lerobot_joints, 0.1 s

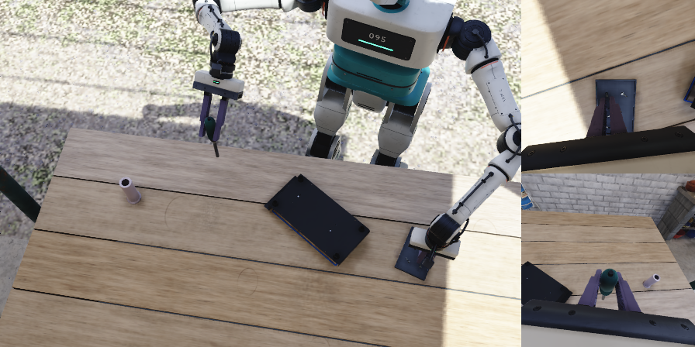R joints 66 69 -44 117 65 -79 37, 556 -334 339, 71 5 -70, 7 -100 0, 31. L joints 73 44 -87 67 82 -77 -152, 551 342 32, 0 0 -100, 8 -100 0, 8. Torso joints 367. Base. Camera 1207 166 1661, -40 -22 -89, -41 91 -4
{"right_j1.pos": 66.1, "right_j2.pos": 69.2, "right_j3.pos": -43.9, "right_j4.pos": 117.0, "right_j5.pos": 65.1, "right_j6.pos": -79.1, "right_j7.pos": 37.4, "right_grip.pos": 24, "left_j1.pos": 72.8, "left_j2.pos": 43.9, "left_j3.pos": -87.2, "left_j4.pos": 67.1, "left_j5.pos": 82.1, "left_j6.pos": -76.6, "left_j7.pos": -151.6, "left_grip.pos": 6, "t1.pos": 366.6, "forward.pos": 0.0, "left.pos": 0.0, "turn_left.pos": 0.0}

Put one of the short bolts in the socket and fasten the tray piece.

{"right_j1.pos": 66.1, "right_j2.pos": 69.2, "right_j3.pos": -43.8, "right_j4.pos": 117.1, "right_j5.pos": 65.1, "right_j6.pos": -79.2, "right_j7.pos": 37.4, "right_grip.pos": 16, "left_j1.pos": 72.5, "left_j2.pos": 43.7, "left_j3.pos": -87.2, "left_j4.pos": 66.6, "left_j5.pos": 82.0, "left_j6.pos": -76.3, "left_j7.pos": -151.6, "left_grip.pos": 7, "t1.pos": 366.7, "forward.pos": 0.0, "left.pos": 0.0, "turn_left.pos": 0.0}
